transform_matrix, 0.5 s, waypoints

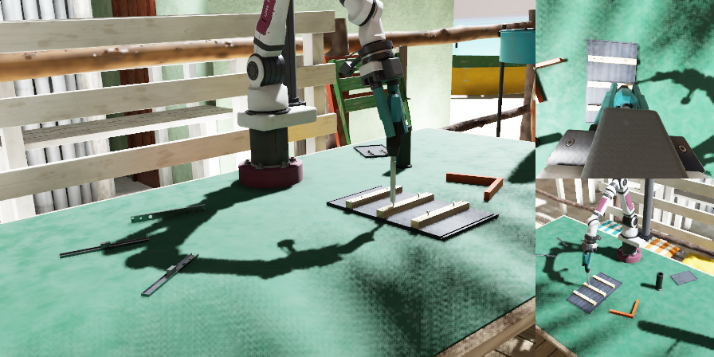R 426 2 184, 34 0 -94, 0 -100 0, 27. Camera 1165 -850 396, -78 56 -26, 60 80 -5
matrix: 0.940 0.000 0.340 0.426 0.000 -1.000 -0.002 0.002 0.340 0.002 -0.940 0.184; gripper: 0.027

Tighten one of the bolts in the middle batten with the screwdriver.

matrix: 0.940 -0.001 0.341 0.426 0.000 -1.000 -0.001 0.002 0.341 0.001 -0.940 0.182; gripper: 0.000
